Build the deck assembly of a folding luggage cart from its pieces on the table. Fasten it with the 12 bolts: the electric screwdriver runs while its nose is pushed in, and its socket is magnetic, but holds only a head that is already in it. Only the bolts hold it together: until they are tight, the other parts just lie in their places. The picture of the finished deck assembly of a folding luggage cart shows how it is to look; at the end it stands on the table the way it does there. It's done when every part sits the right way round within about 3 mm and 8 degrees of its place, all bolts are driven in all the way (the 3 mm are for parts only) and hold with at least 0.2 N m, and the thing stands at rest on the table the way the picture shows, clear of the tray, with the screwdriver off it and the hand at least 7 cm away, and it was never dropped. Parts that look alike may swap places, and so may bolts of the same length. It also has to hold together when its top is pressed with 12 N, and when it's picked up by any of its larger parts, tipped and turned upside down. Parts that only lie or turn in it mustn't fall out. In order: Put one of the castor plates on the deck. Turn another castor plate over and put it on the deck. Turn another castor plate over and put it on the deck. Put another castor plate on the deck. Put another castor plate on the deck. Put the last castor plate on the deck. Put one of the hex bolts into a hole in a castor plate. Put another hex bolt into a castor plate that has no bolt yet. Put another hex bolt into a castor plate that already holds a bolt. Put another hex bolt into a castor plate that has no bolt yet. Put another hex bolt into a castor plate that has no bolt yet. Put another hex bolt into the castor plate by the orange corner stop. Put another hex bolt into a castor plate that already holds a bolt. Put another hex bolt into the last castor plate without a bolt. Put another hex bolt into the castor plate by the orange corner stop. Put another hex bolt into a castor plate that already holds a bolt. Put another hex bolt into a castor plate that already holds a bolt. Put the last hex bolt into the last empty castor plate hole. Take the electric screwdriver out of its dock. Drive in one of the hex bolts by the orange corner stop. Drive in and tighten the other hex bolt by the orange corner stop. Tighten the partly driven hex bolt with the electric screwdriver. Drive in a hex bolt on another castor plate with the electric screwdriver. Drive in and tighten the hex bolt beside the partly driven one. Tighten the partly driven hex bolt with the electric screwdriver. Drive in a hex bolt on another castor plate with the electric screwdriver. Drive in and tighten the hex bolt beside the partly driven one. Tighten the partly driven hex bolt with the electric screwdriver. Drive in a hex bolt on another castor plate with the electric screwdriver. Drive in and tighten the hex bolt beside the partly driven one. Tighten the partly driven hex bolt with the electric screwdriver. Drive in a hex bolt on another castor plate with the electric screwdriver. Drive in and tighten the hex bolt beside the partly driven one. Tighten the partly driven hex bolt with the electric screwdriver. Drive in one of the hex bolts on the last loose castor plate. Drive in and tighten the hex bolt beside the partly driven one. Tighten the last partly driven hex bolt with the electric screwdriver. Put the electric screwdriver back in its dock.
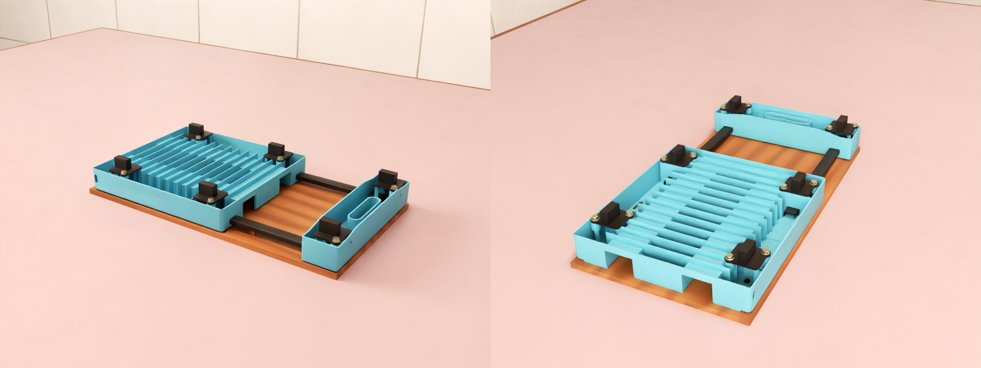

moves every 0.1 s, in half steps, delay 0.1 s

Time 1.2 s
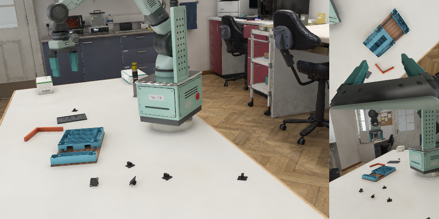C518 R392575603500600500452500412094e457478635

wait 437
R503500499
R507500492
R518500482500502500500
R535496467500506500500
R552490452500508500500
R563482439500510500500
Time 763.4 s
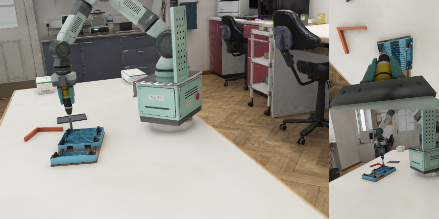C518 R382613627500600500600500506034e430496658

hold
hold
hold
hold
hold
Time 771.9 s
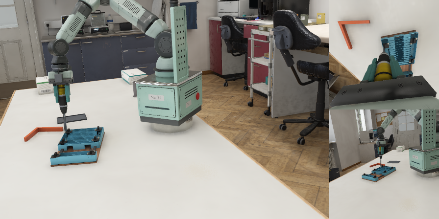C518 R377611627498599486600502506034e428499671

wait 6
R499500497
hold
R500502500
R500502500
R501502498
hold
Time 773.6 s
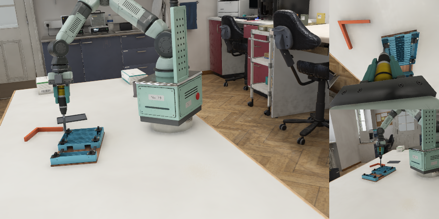C518 R377612627498599486600503506034e427500671

hold
hold
hold
hold
hold
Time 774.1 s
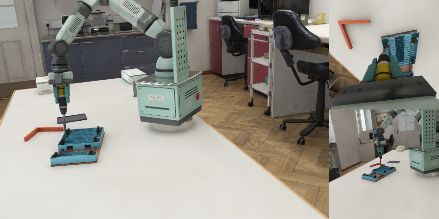C518 R377612627498599486600503506034e427500671

hold
R496502499500500496500
R492500499501500492500
R484500498501498487500
R477502497501498481500
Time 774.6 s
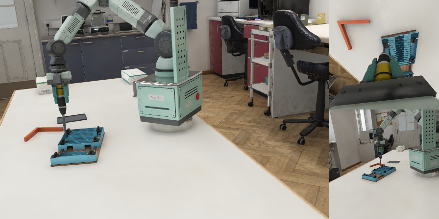C518 R376612627502599487600499507034e426501671

R473502498500498478500
R475502498502500479500
R481502499502500486500
R490502498499500491500
R496502499500500496500
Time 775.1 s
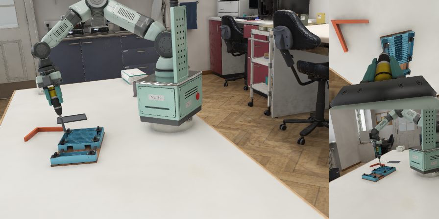C518 R370613626519597488598482508034e419512670

hold
R501504498
R502506501
R503506499
R503506499
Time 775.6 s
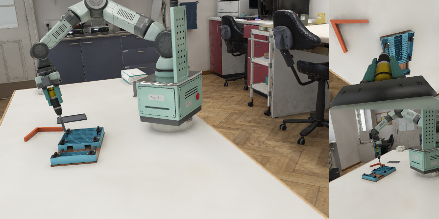C518 R370613626520597488598481508034e418513670

hold
hold
hold
hold
R500502500
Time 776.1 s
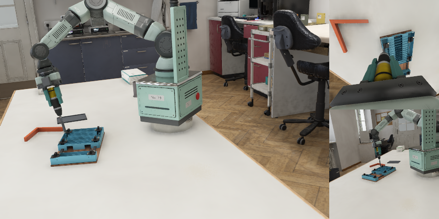C518 R370613626520597488598481508034e418513670

R500500500
hold
R500500500
hold
hold
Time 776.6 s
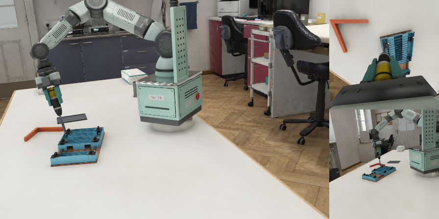C518 R370613626520597488598481508034e418513670

hold
hold
Re503490482
hold
hold
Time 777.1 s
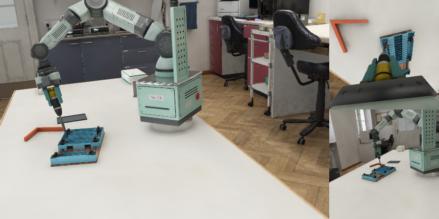C518 R370613626520597487598481508034e418513669

hold
hold
hold
hold
hold
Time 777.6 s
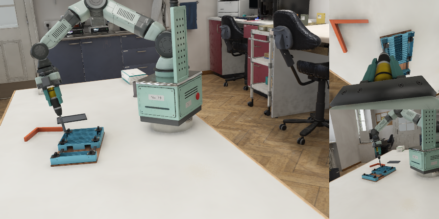C518 R370613626520597488598481508034e418512667

R505498498501500503500
R509498495504500506500
R515498491507500509500
R517498490508500512500
R520498489507500514500
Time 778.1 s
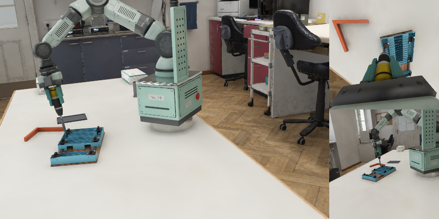C518 R372613625514599491599486507034e420509665

R518500488508500512500
R518502488508500512500
R515500489508500512500
R511502494505500509500
R505504498503500503500
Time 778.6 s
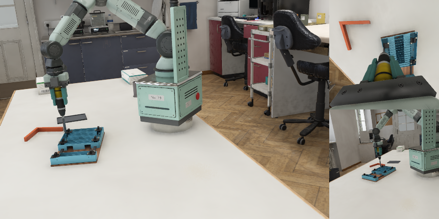C518 R376612622501600500600499506034e425500658

R503506499
R500506500500500500500
R500506500
R500506500
hold
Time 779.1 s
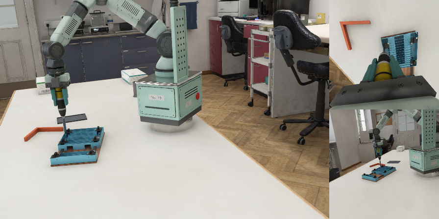C518 R377613622500600501600500506034e426499656

hold
hold
hold
hold
R500506500
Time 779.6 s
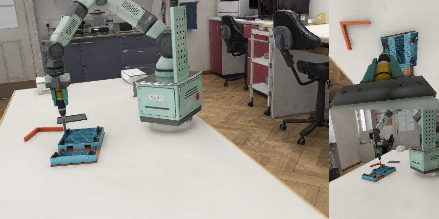C518 R377613622500600501600500506034e426499656

hold
hold
hold
hold
hold
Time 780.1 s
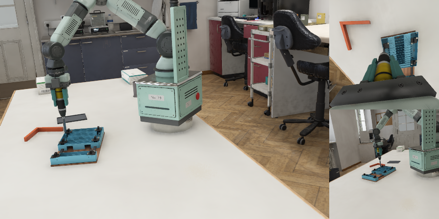C518 R377613622500600501600500506034e426499656

R500506500
hold
hold
hold
hold
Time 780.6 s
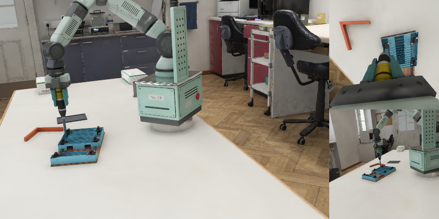C518 R377613622500600501600500506034e426500656

R500506500
hold
hold
hold
hold
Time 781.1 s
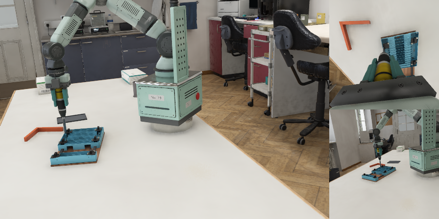C518 R377613622500600501600500506034e426500656

hold
R500506500
hold
hold
hold
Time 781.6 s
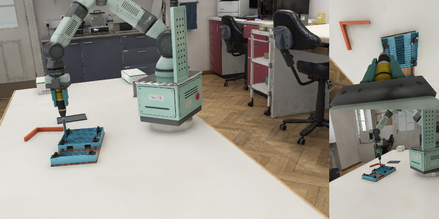C518 R377614622500600501600500506034e426500656

hold
R500506500
hold
hold
hold
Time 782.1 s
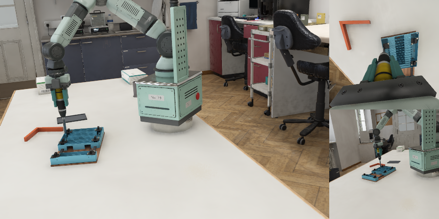C518 R377614622500600501600500507034e426500656

hold
R500506500
hold
hold
hold
hold
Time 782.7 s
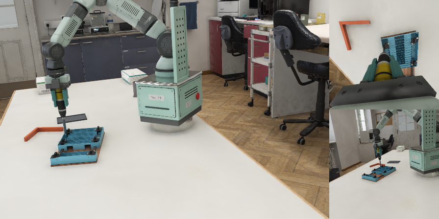C518 R377614622500600501600500506034e426500656

hold
hold
hold
R500502500
R500500500
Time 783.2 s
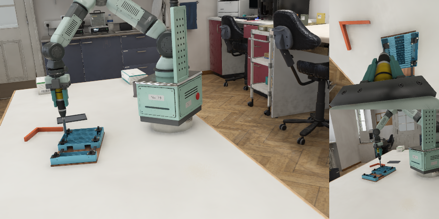C518 R377614622500600501600500506034e426500656

R500498500
R500498500
hold
hold
hold
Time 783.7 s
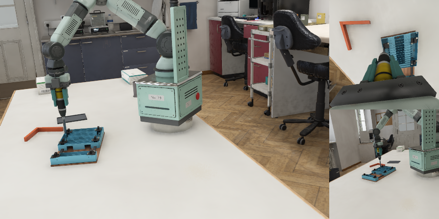C518 R377613622500600501600500506034e426499656

hold
hold
R500500500
hold
hold
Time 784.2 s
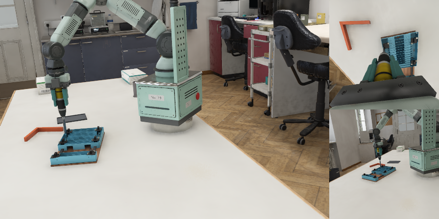C518 R377613622500600501600500506034e426500656

hold
hold
hold
hold
hold
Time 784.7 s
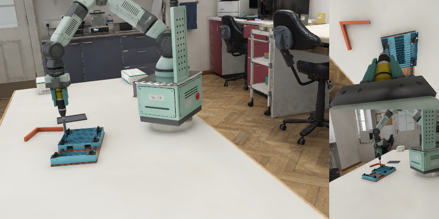C518 R377613622500600501600500506034e426500657

hold
hold
hold
hold
R505500498501500503500
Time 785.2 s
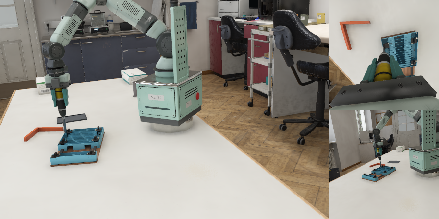C518 R377613622500600501600500506034e426500657

R510500496503500508500
R516502492506500511500
R519502490507500514500
R522502489507500516500
R521504491507500516500
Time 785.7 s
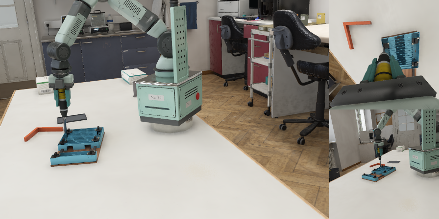C518 R380613620491599505599509507034e430495650

R522504489508500516500
R522506489507500516500
R522506489507500516500
R520508489507500514500
R520508489509500515500
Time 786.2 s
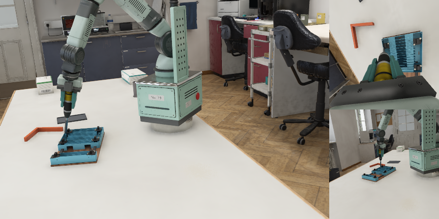C518 R385614618474596513596526508034e439490635

R522510489509500515500
R521510491507500516500
R521508491507500514500
R518502492506500513500
R515494495504500510500
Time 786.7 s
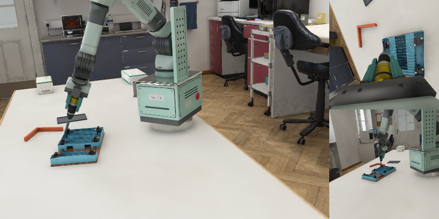C518 R390616615459589521591539511034e450492614

R509484499
R503478503500500500500
R496474509496502494500
R491476511493502486500
R483480515489502478500
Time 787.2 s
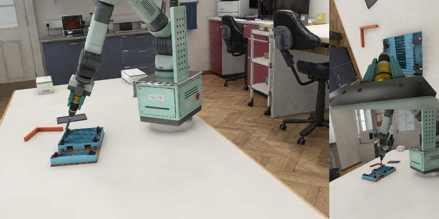C518 R392613615457588521590542511034e454489613

R479484520487500473500
R477486521487500473500
R477488519485500472500
R478492517485500472500
R477494519485498472500
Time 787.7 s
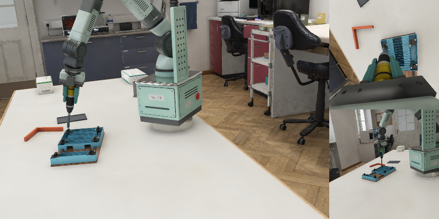C518 R387609620478597511598521506034e441487640

R481496516487498473500
R486500514489498478500
R494502509493498486500
R500502504
R501500503501500498500
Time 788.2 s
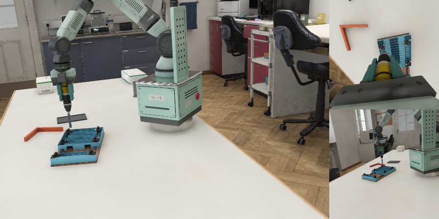C518 R383608624499600500600501506034e432493656

hold
hold
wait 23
R500500500
R499504504
R496506509
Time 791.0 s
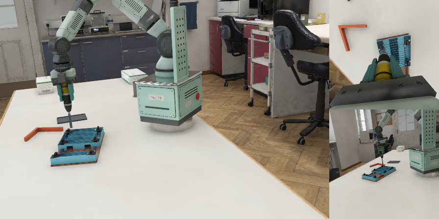C518 R383609624500600501600500506034e432493656

R495508513
R496508511
R498508506
R499506502
R500504500
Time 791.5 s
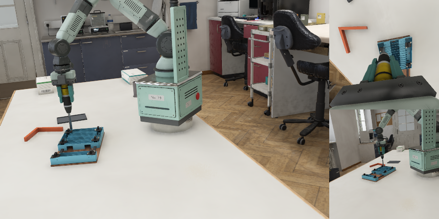C518 R382611627500600501600500507034e430495657

R500502500
R500502500
hold
R500502500
R500504500
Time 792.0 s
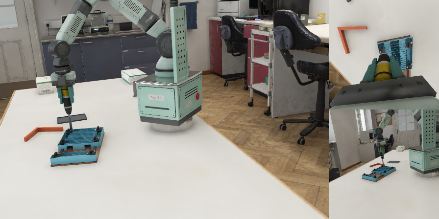C518 R382612627500600501600500507034e430495657

R500506500
R500508500
R500510500
R502510501
hold
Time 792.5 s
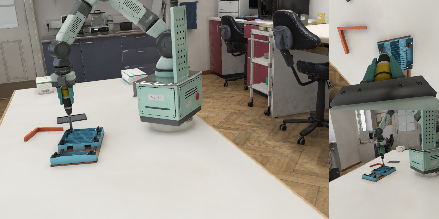C518 R382613627500600501600500506034e430496657

R500508500
hold
hold
hold
hold
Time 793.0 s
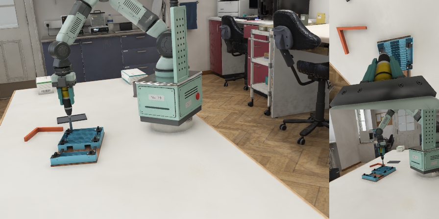C518 R382613627500600501600500506034e429496657

R500506500
hold
hold
R500506500
hold
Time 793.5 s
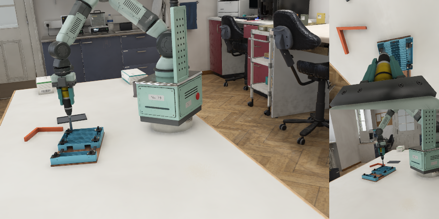C518 R382614627500600501600500506034e429496657

hold
R500506500
hold
hold
hold
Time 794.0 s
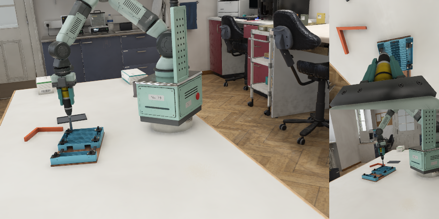C518 R382614627500600501600500507034e429496657

hold
hold
R500502500
R500500500
R500500500
